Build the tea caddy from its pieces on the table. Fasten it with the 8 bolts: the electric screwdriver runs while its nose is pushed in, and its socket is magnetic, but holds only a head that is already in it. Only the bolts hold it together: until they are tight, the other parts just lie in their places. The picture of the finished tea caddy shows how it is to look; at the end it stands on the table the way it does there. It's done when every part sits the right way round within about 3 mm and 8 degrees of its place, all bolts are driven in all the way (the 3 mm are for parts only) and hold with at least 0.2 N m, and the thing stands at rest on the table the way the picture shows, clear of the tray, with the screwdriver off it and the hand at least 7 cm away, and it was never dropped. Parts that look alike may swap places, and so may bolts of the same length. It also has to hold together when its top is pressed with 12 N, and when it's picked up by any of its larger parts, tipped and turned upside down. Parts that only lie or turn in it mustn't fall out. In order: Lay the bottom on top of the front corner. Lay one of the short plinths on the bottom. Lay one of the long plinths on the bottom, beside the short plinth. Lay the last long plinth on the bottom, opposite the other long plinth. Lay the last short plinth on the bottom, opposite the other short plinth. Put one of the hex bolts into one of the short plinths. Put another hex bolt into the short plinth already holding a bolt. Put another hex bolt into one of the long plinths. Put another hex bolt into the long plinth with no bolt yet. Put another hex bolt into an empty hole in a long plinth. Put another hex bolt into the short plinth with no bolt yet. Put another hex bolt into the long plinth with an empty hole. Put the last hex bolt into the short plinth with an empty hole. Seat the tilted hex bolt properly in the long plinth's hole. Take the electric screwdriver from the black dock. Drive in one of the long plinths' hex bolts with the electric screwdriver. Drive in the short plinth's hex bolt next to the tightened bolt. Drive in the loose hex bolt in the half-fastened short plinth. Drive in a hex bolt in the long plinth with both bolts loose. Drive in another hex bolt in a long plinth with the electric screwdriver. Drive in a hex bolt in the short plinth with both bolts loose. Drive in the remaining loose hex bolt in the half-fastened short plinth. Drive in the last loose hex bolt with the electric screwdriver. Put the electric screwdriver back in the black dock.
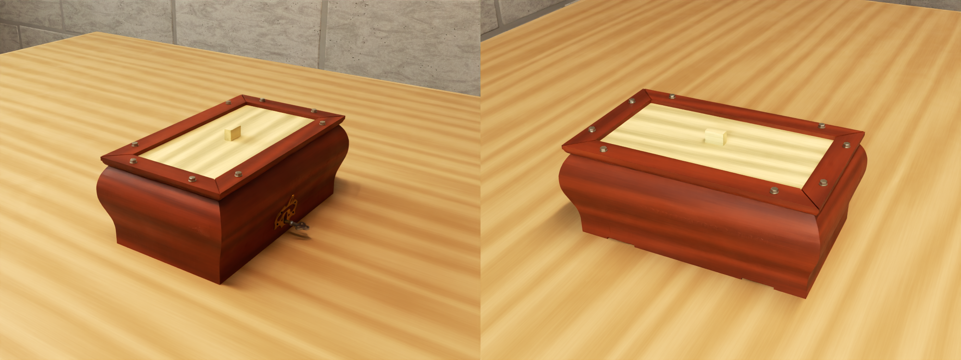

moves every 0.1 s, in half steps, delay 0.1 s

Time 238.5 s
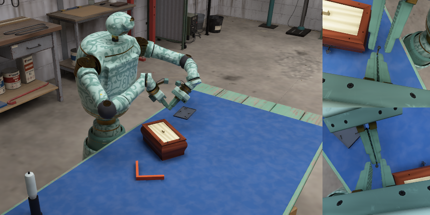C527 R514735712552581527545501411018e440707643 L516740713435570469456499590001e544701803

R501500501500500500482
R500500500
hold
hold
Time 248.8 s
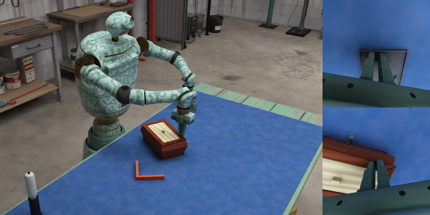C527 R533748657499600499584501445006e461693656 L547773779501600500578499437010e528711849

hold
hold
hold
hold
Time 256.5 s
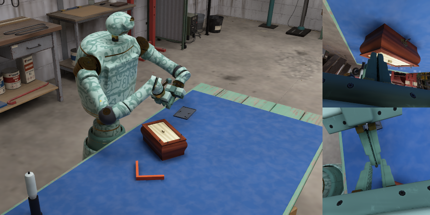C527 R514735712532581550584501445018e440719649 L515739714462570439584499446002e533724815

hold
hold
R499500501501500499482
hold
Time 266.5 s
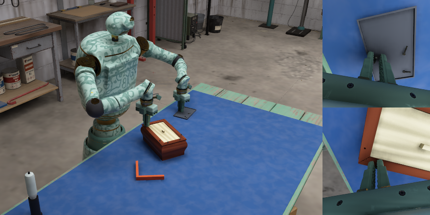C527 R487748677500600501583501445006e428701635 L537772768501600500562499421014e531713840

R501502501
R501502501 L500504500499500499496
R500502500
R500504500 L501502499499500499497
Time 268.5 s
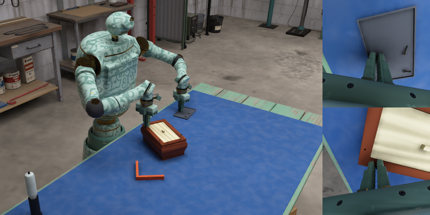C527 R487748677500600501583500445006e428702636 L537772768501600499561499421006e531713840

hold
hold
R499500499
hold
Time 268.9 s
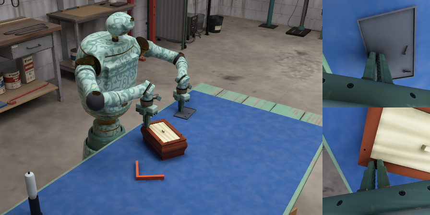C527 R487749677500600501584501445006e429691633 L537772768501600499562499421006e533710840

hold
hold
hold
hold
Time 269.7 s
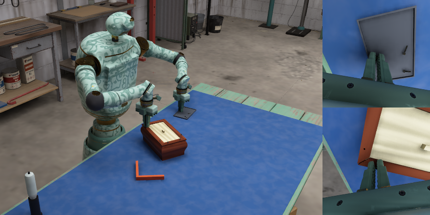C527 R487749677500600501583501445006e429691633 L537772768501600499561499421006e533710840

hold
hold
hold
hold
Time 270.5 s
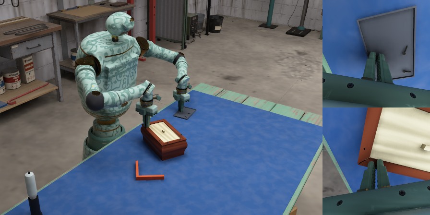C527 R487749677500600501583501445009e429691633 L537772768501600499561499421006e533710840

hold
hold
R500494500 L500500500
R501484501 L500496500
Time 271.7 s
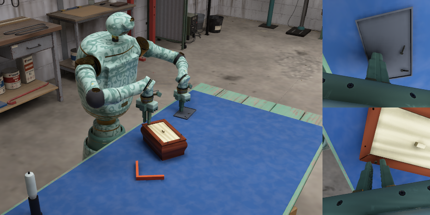C527 R487743677500600501583501445016e429687633 L538771768501600499561499421000e534710840

hold
hold
hold
hold
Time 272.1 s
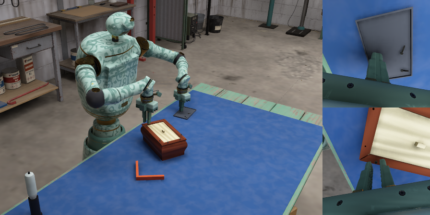C527 R487743677500600501583501445016e429687633 L538771768501600499562499421000e534710840

hold
hold
hold
hold
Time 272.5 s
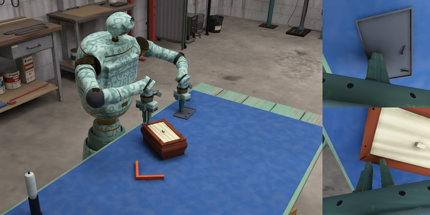C527 R487743677500600501583501445016e429687633 L538771768501600499561499421000e534710840

hold
hold
hold
hold
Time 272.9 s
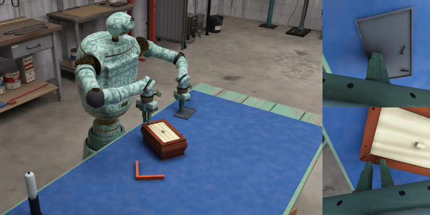C527 R487743677500600501583501445016e429687633 L538771768501600499561499421000e534710840

hold
hold
hold
hold
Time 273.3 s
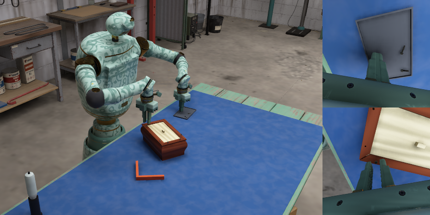C527 R487743677500600501583501445016e429687633 L538771768501600499561499421000e534710840

hold
hold
hold
hold
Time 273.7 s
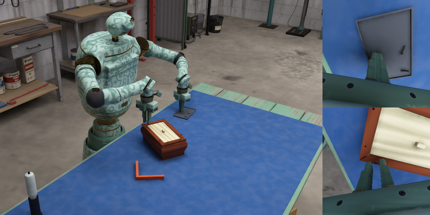C527 R487743677500600501583501445016e429687633 L538771768501600499561499421000e534710840

hold
hold
hold
hold
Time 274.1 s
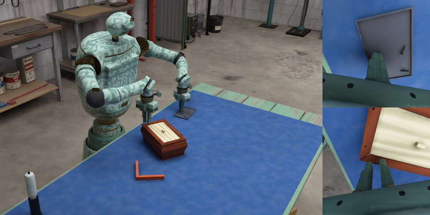C527 R487743677500600501583501445016e429687633 L538771768501600499561499421000e534710840

hold
hold
hold
hold
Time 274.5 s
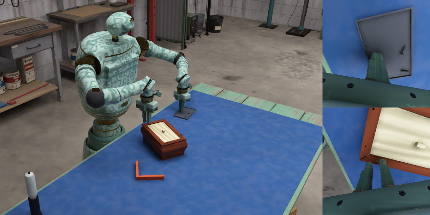C527 R487743677500600501583501445016e429687633 L538771768501600499561499421000e534710840

hold
hold
hold
hold
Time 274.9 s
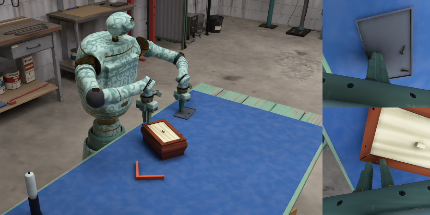C527 R487743677500600501583501445016e429687633 L538771768501600499561499421000e534710840

hold
hold
hold
hold
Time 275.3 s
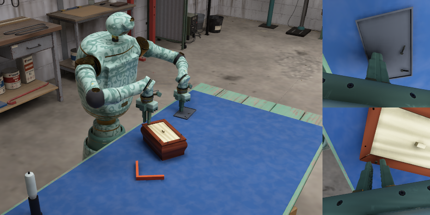C527 R487743677500600501583501445016e429687633 L538771768501600499561499421000e534710840

hold
hold
hold
hold
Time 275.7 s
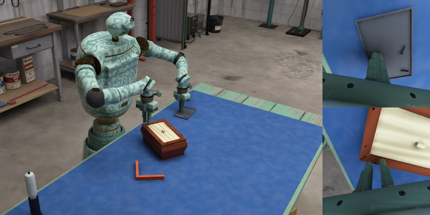C527 R487743677500600501583501445016e429687633 L538771768501600499561499421000e534710840

hold
hold
hold
hold
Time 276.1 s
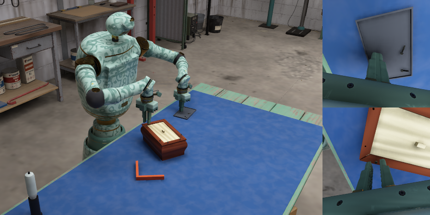C527 R487743677500600501583501445016e429687633 L538771768501600499561499421000e534710840

hold
hold
hold
hold
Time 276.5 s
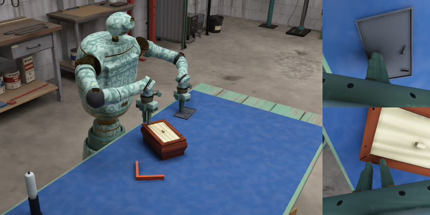C527 R487743677500600501583501445016e429687633 L538771768501600499561499421000e534710840

hold
hold
hold
hold
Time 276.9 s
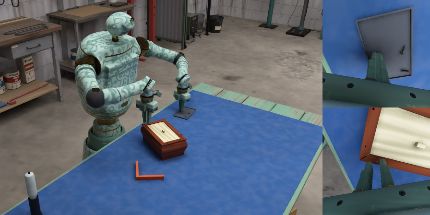C527 R487743677500600501583501445016e429687633 L538771768501600499562499421000e534710840

hold
hold
hold
hold
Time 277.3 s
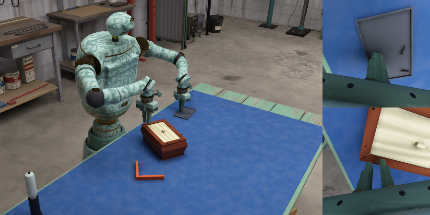C527 R487743677500600501583501445016e429687633 L538771768501600499561499421000e534710840

hold
hold
hold
hold
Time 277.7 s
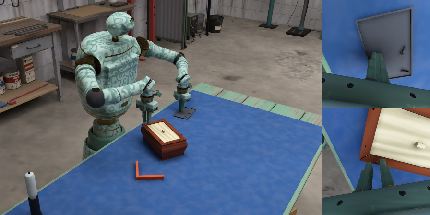C527 R487743677500600501583501445016e429687633 L538771768501600499561499421000e534710840

hold
hold
hold
hold
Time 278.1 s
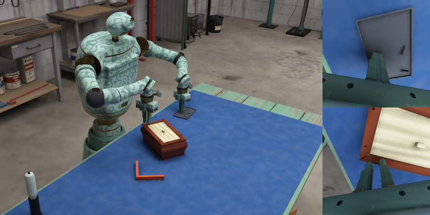C527 R487743677500600501583501445016e429687633 L538771768501600499561499421000e534710840

hold
hold
hold
hold
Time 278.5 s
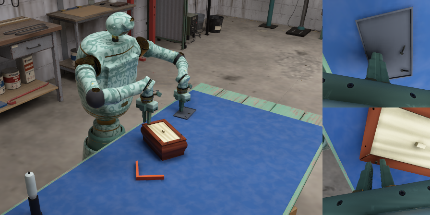C527 R487743677500600501583501445016e429687633 L538771768501600499562499421000e534710840

hold
hold
hold
hold
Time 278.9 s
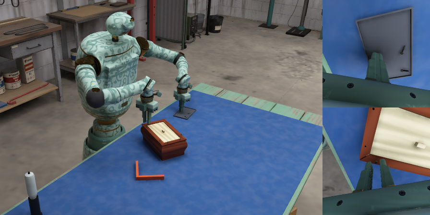C527 R487743677500600501583501445016e429687633 L538771768501600499562499421000e534710840

hold
hold
hold
hold
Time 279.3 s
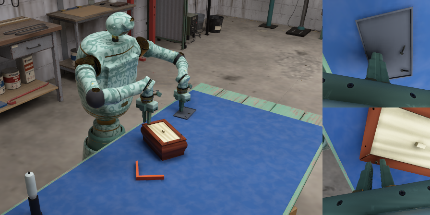C527 R487743677500600501583501445016e429687633 L538771768501600499561499421000e534710840

hold
hold
hold
hold
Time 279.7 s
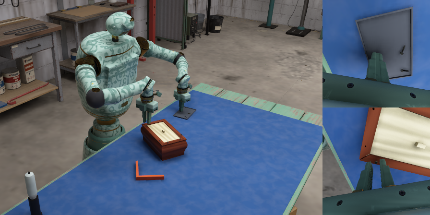C527 R487743677500600501583501445016e429687633 L538771768501600499561499421000e534710840

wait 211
L500496500
L500488500
L499476501
L499464499
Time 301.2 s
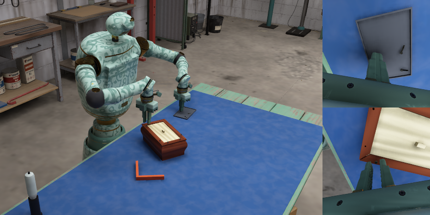C527 R487743677500600501583501445016e429687633 L538770768501600499561499421000e534709840

L499460499
L500468500
L499480501
hold
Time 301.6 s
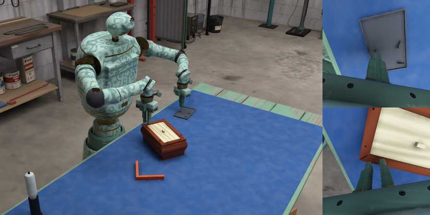C527 R487743677500600501583501445016e429687633 L538762768501600499561499421000e535706840

hold
L500500500
hold
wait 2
B498501500
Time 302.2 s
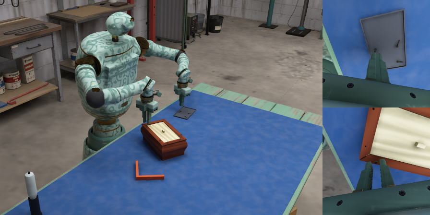C527 R487743677500600501583501445016e429687633 L538761768501600499561499421000e535705840

B492507500
B483515500
B475522500
B471524500
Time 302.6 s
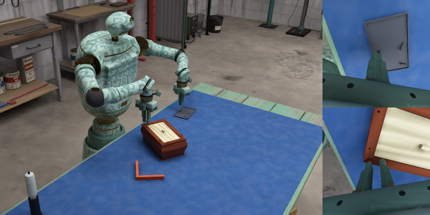C527 R486743681500600501583501445016e428687638 L537761772501600499561499421000e534705845

B474522499
B481516500
B491508500
hold
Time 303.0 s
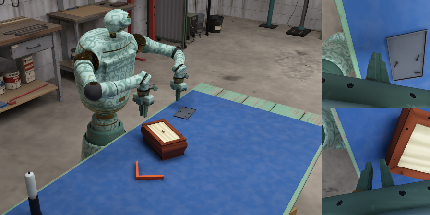C527 R482743696500600501583500445016e424687651 L532761786501600499561498421000e530705858

hold
hold
hold
hold
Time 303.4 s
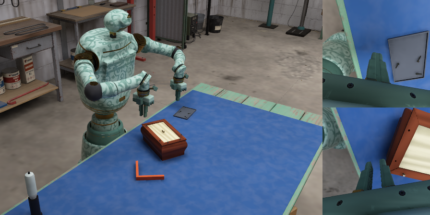C527 R482743696500600501583501445016e424687652 L532761787501600499561499421000e530705859

hold
hold
hold
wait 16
L499496499500498500500
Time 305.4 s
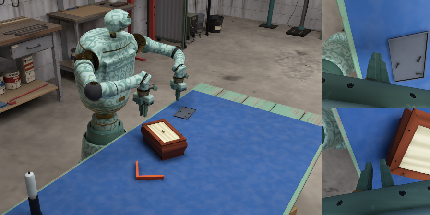C527 R482743696500600501583501445016e424687652 L532761787501600499561499421000e530705859

L501488493500494500500
L504476484500486500500
L507462470500472500500
L508450458500460500500
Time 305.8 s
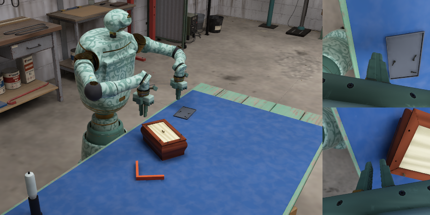C527 R482743696500600501583501445016e424687652 L533758784501600499568499427000e531704857

L509440442500452500500
L511436435500446500500
L509436433500444500500
L509440439500446500500
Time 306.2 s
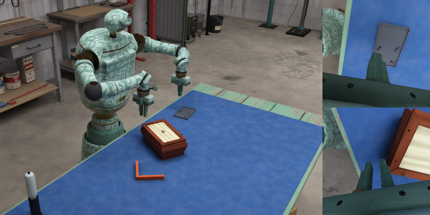C527 R482743696500600501583501445016e424687652 L535745771501600500590499457000e537698845

L509446445500452500500
L508456455500460500500
L505470469500472500500
L503482483500484500500
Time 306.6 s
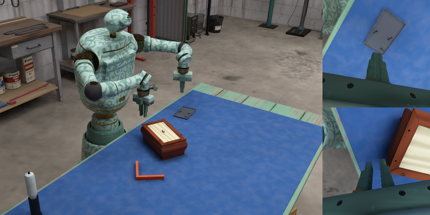C527 R482743696500600501583501445016e424687652 L537734760502600501599498489000e541689833

L501490493
L500496500499498499500
hold
hold
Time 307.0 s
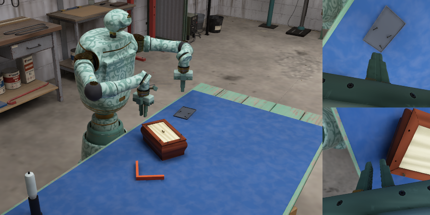C527 R482743696500600501583501445016e424687652 L538733759502600500600498494000e541687830

hold
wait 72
L500500500500500500514
L499500501500504500500
L497500503500512500500
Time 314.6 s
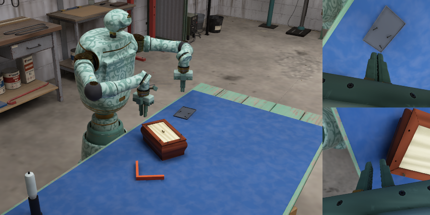C527 R482743696500600501583501445016e424687652 L538733759502600500600498494014e541687831

L499508507500524500500
L500520511500536500500
L502536516500546500500
L503548517500552500500
